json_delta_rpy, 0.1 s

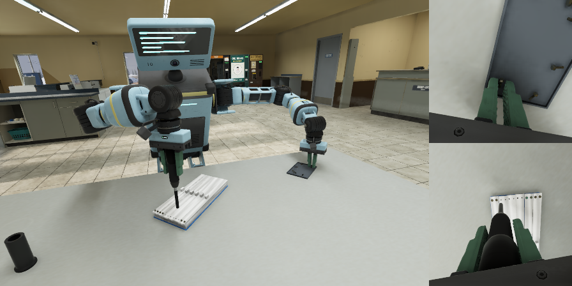R 597 -71 204, 2 -2 -100, -59 -81 0, 34. L 379 601 19, -3 7 -100, -80 -60 -2, 9. Base. Camera 1173 -84 474, -92 23 -32, 25 97 -4

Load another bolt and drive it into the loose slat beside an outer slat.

{"right": {"grip": 0.00}, "left": {"position": {"x": -0.7, "y": 1.4, "z": 1.3}, "rotation": {"roll": -1.0, "pitch": -0.7, "yaw": 0.0}, "grip": 0.09}}
